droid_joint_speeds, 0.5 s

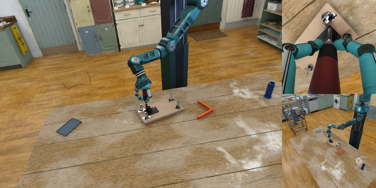R joints 95 45 48 42 -92 92, 114 -533 161, 3 0 -100, -100 9 -3, 23, tips 0 -21 152, 16 9 150, -18 10 152. Torso joints 755. Base. Camera 897 -1123 870, -67 48 -56, 64 76 -11

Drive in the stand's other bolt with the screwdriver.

[0.00, 0.01, -0.06, 0.00, 0.04, -0.03, 0.94, 0.000, 0.000, 0.000, 0.000, 0.000, 0.000, 0.000, 0.002, 0.000, 0.000, 0.000, 0.000, 0.000]
